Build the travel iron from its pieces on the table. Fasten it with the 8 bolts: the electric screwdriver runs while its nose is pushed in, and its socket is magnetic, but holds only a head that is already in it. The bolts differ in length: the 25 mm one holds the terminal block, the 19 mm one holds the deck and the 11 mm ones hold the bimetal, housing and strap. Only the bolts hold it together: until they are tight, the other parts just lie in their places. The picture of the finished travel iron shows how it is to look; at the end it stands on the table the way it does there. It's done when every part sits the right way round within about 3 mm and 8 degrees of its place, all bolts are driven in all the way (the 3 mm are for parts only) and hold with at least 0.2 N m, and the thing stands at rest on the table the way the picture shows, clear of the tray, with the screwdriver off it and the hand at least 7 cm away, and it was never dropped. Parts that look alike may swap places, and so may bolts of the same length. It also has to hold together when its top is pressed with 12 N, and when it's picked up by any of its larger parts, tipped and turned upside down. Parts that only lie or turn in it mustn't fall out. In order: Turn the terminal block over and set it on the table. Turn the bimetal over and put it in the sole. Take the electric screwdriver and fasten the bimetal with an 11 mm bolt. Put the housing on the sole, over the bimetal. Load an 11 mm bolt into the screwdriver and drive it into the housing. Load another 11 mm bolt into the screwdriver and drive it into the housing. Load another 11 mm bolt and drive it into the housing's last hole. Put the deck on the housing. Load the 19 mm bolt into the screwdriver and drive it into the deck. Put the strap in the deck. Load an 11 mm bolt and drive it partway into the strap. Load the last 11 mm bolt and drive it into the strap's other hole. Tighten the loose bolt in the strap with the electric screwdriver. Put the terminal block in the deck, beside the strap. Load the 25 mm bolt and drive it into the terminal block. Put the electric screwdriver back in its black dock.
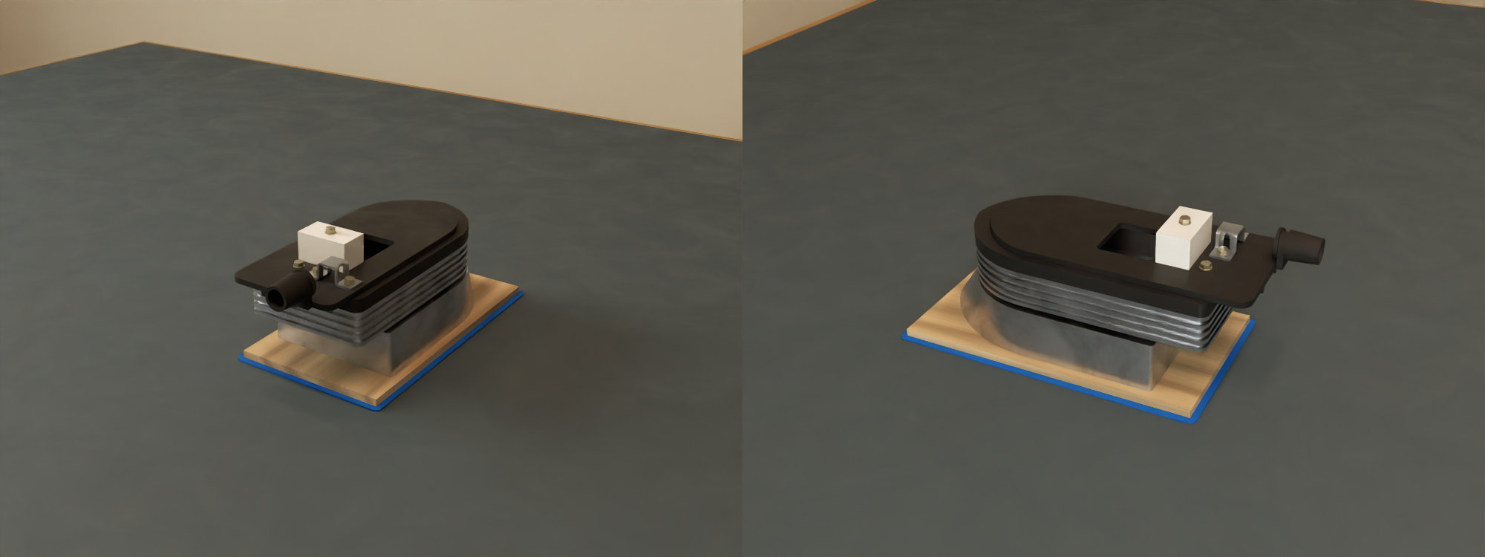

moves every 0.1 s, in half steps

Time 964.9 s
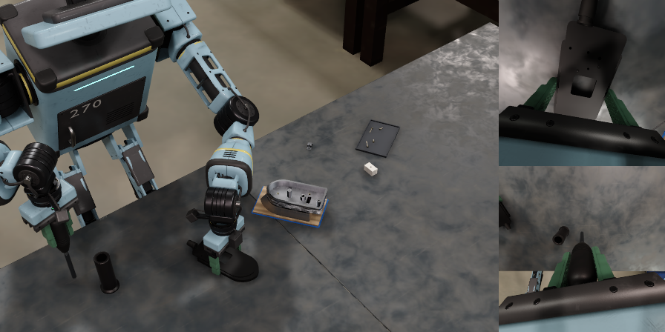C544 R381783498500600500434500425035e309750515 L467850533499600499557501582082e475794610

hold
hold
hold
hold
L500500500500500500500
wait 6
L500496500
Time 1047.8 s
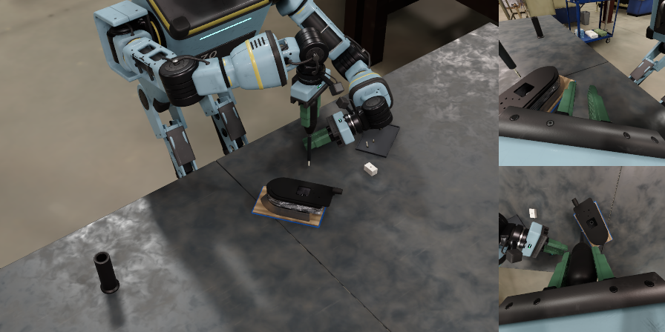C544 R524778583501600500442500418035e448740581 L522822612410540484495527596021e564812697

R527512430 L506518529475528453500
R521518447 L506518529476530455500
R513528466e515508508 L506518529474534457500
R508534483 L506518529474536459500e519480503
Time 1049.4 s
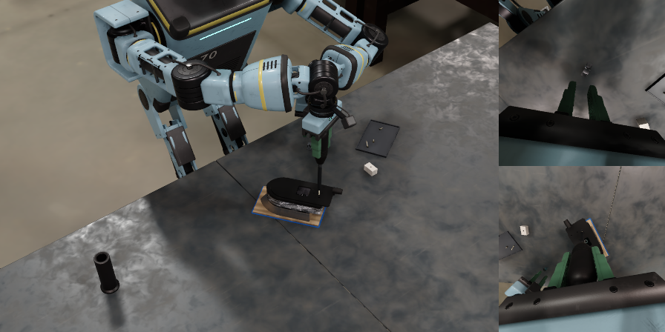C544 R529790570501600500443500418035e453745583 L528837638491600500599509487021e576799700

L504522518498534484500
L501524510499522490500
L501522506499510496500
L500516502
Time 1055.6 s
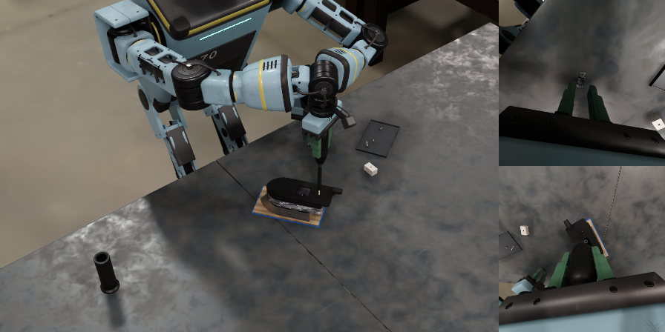C544 R529790570501600500443500418035e453745583 L529843641499600500595501469021e576799701

hold
hold
hold
hold
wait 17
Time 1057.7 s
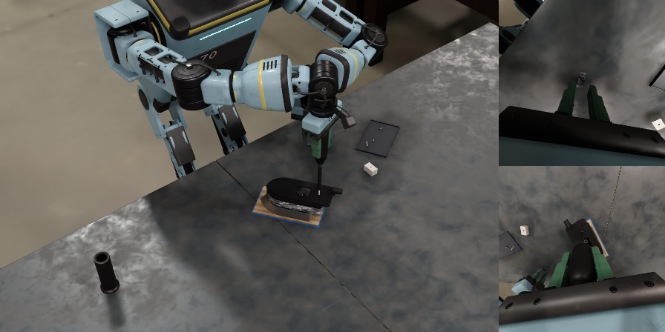C544 R529790570501600500443500418035e453745583 L529843641499600500595501469021e576799701

hold
hold
hold
hold
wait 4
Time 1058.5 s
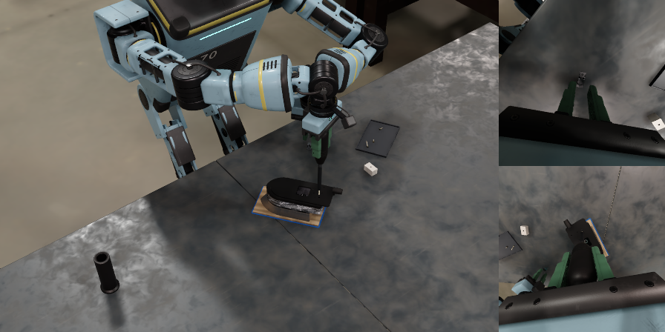C544 R529790570501600500443500418035e453745583 L529843641499600500595501469021e576799701

hold
hold
hold
hold
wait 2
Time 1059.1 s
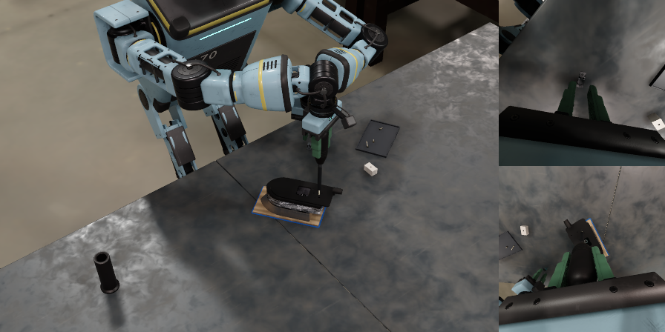C544 R529790570501600500443500418035e453745583 L529843641499600500595501469021e576799701

hold
hold
hold
hold
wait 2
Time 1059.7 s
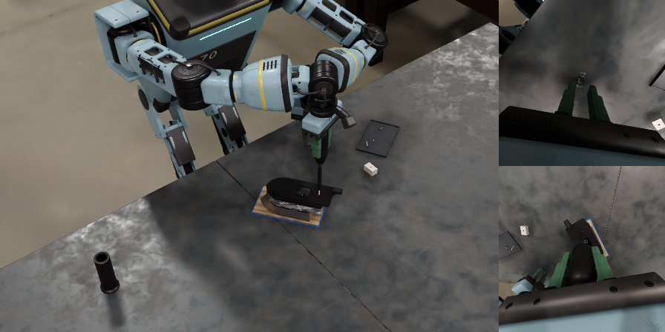C544 R529790570501600500443500418035e453745583 L529843641499600500595501469021e576799701

hold
hold
hold
hold
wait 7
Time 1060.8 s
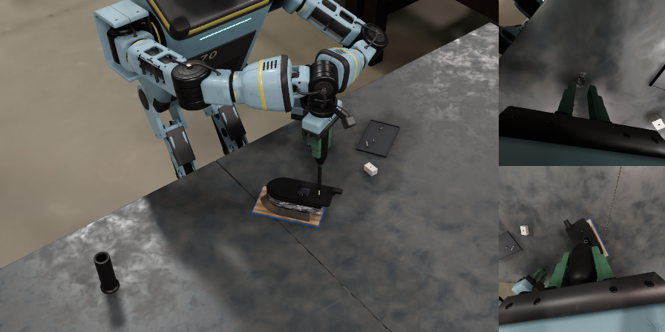C544 R529790570501600500443500418035e453745583 L529843641499600500595501469021e576799701

hold
hold
hold
hold
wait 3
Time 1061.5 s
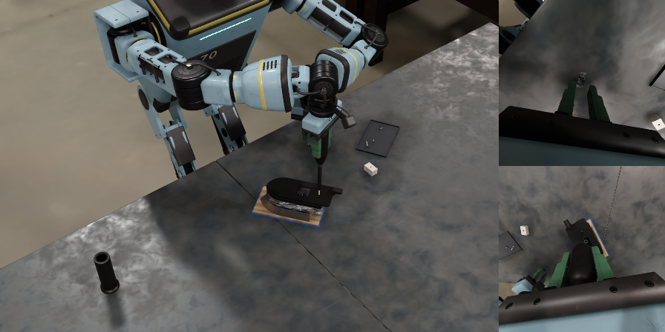C544 R529790570501600500443500418035e453745583 L529843641499600500595501469021e576799701

hold
hold
hold
hold
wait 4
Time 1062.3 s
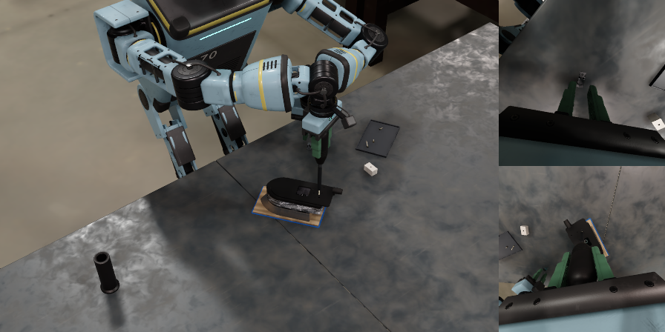C544 R529790570501600500443500418035e453745583 L529843641499600500595501469021e576799701

hold
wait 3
L500504502
R500500500 L498508502
R500502500 L498510502
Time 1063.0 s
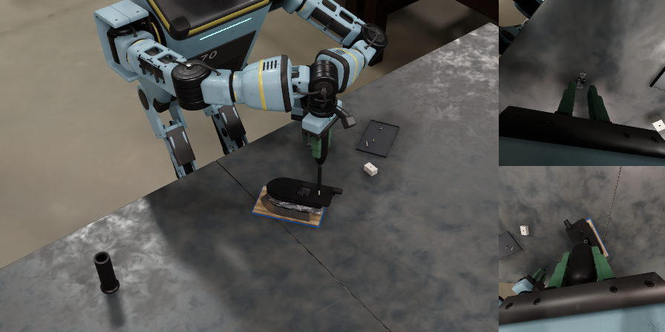C544 R529791570501600500443500418035e453745583 L529843641499600500595501469021e575800701

R500502500 L498512500
R500502500 L500512500
R500502500 L500510502
R500502500 L500510502
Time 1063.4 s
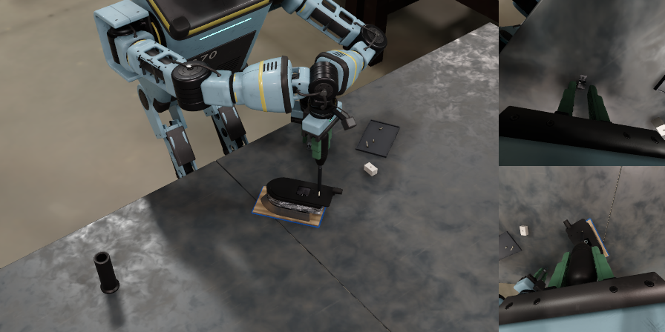C544 R529791570501600500443500418035e453745583 L528846641499600500595501469021e575801702

R500502500 L498512500
R500504500 L498512500
R500504500 L500510500
R500506500 L500510500
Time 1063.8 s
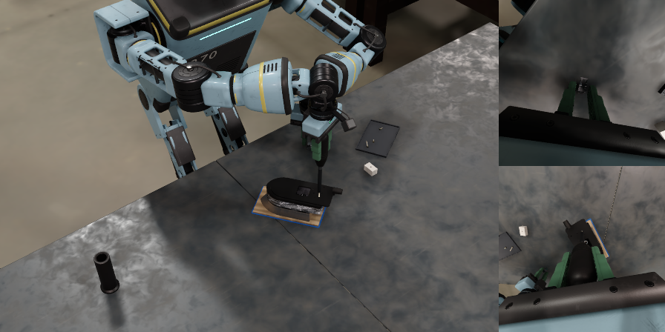C544 R529793570501600500443500418035e453746583 L528848641499600500595501469021e575802702

R500506500 L500508502
R500508500 L500504502500500500487
R500508500 L500502500
R500508500
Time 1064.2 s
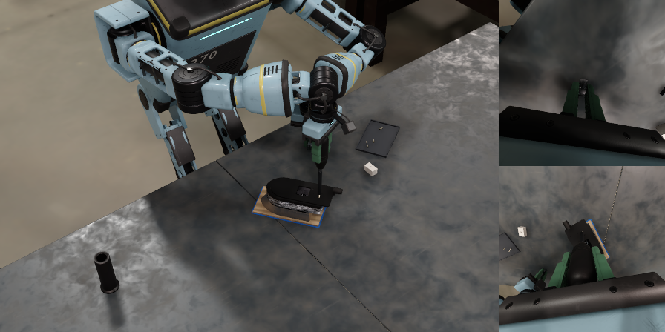C544 R529795570501600500443500418035e453747583 L528850641499600500595501469011e574802703

R498508500
R498510500
R500510500 L500500500500500500496
R500512500
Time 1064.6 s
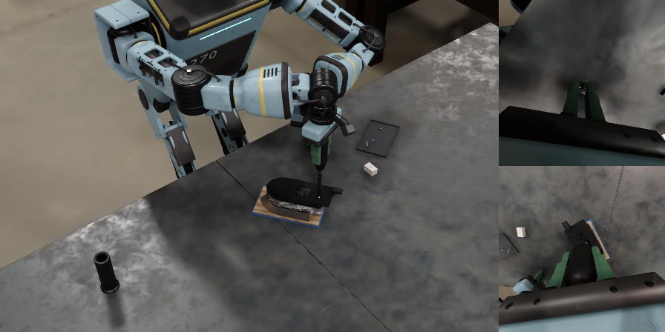C544 R529796570501600499443500418035e453748582 L528850641499600500595500469012e574802703

R500512500 L500500500
R500512500
R500512500
hold
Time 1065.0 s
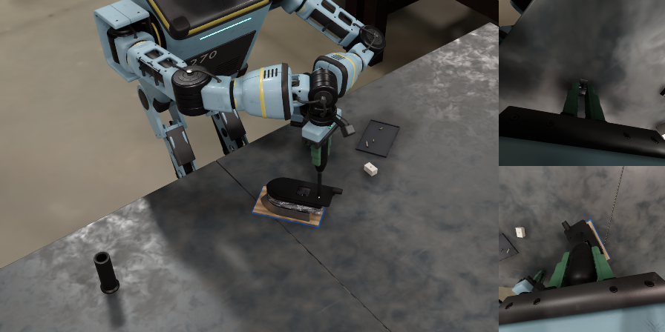C544 R529797570501600499443500418035e453749582 L528850641499600500595500469012e574802703

L500498500
L500494500
L502492498
R500510500 L502490498
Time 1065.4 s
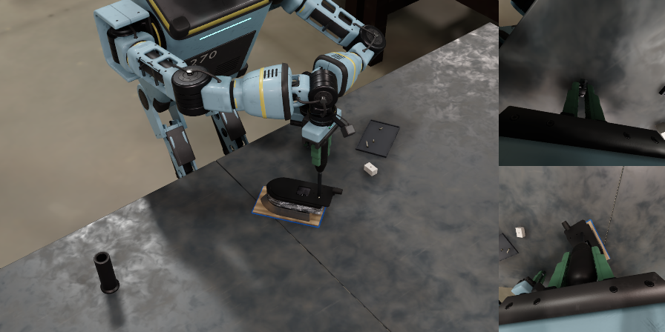C544 R529797570501600499443500418035e453749582 L528849641499600500595500469012e575802703

L500490500
L500490500
R500510500 L502488500
L502488498
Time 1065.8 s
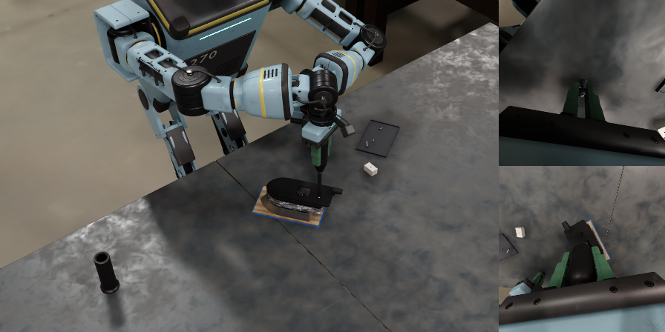C544 R529797570501600499443500418035e453749582 L528846642499600500595500469012e575801702

L500490498
R500512500 L500490500
L500488500
L500488500
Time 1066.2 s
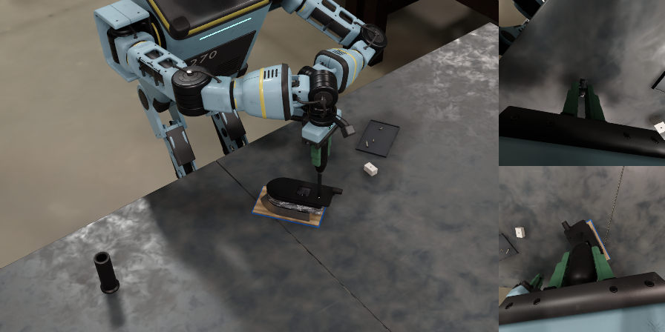C544 R529797570501600499443500418035e453749582 L528844641499600500595500469012e575800702

L500490498
L502490498
L502492500
L500494500
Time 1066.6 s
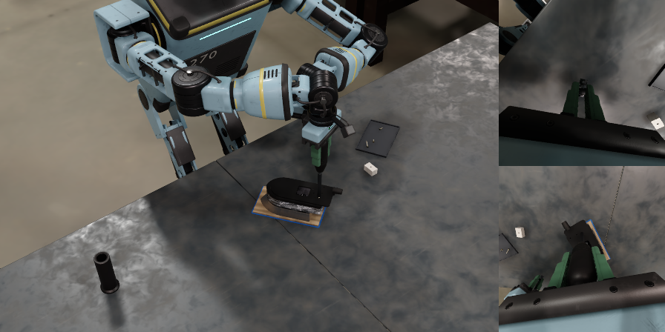C544 R529797570501600499443500418035e453749582 L528841641499600500595500469012e576799701

hold
hold
hold
R500512500
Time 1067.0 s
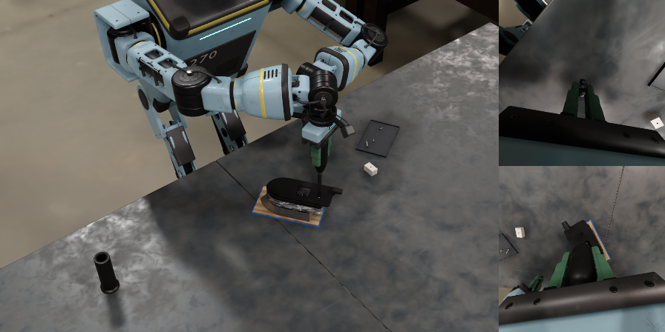C544 R529797570501600499443500418035e453749582 L528841641499600500595500469012e576799701

hold
hold
hold
hold
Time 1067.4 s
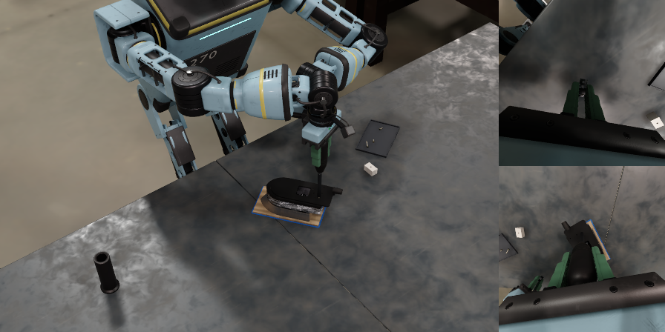C544 R529798570501600499443500418035e453749582 L528841641499600500595500469012e576799701

hold
hold
hold
hold
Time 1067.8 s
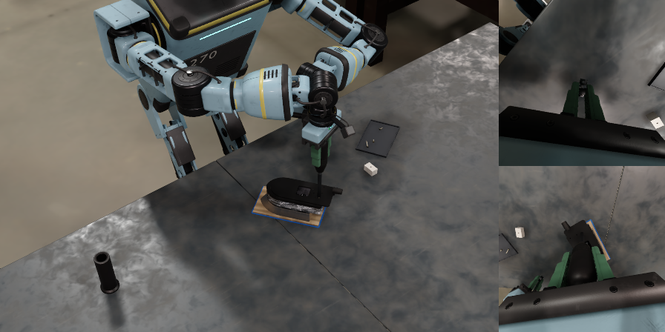C544 R529798570501600499443500418035e453749582 L528841641499600500595500469012e576799701

hold
R500512500
hold
hold
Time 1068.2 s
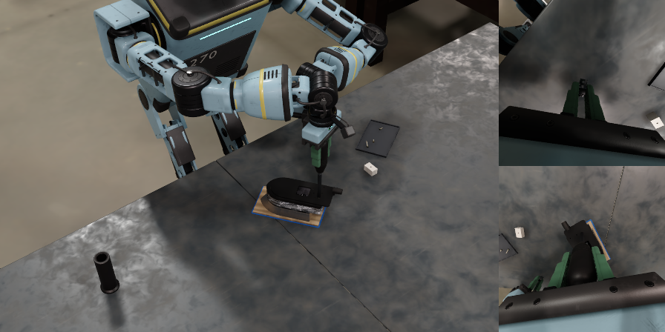C544 R529798570501600499443500418035e453749582 L528841641499600500595500469012e576799701

hold
hold
hold
hold
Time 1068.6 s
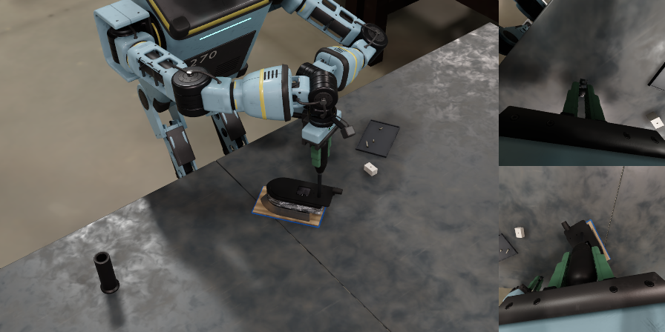C544 R529798570501600499443500418035e453749582 L528841641499600500595500469012e576799701

hold
hold
hold
R500510500
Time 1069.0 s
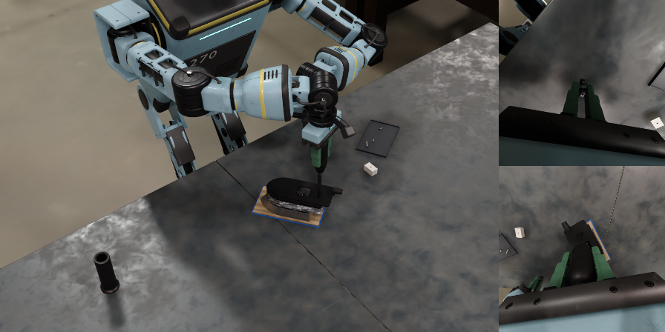C544 R529798570501600499443500418035e453749582 L528841641499600500595500469012e576799701

hold
R500512500
hold
hold
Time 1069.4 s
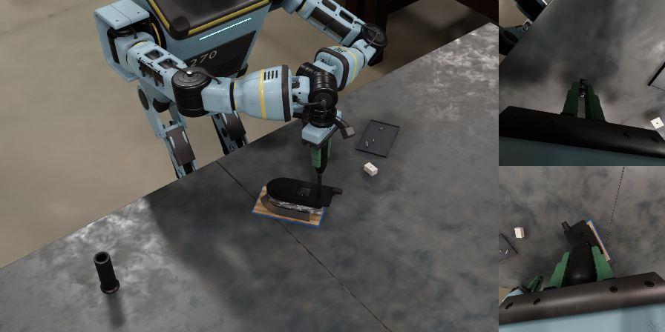C544 R529798570501600499443500418035e453749582 L528841641499600500595500469012e576799701

hold
hold
hold
hold
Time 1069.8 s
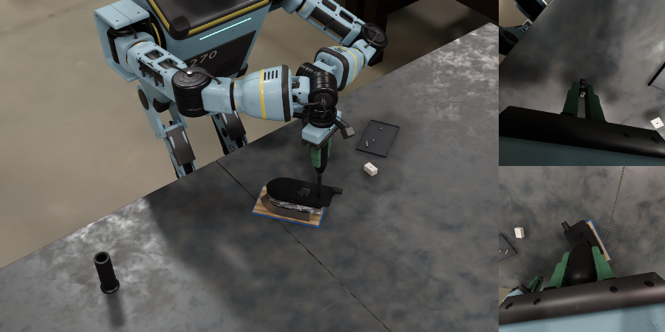C544 R529798570501600499443500418035e453749582 L528841641499600500595500469012e576799701

hold
hold
R500510500
hold
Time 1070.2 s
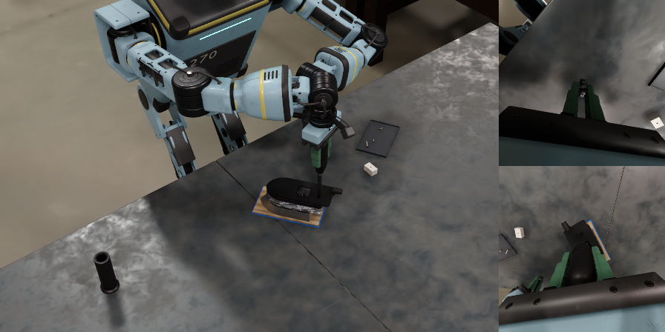C544 R529798570501600499443500418035e453749582 L528841641499600500595500469012e576799701

hold
hold
hold
hold
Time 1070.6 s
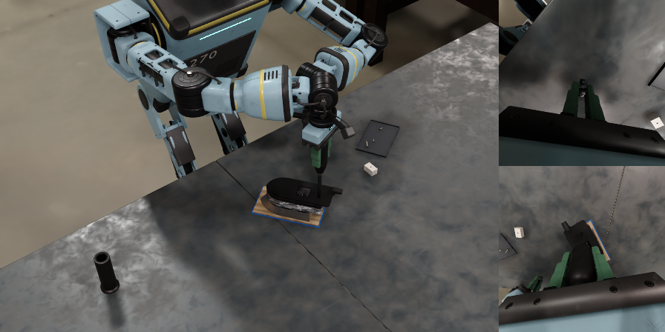C544 R529799570501600499443500418035e453749582 L528841641499600500595500469012e576799701

hold
hold
hold
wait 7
Re557694563 Le420610521
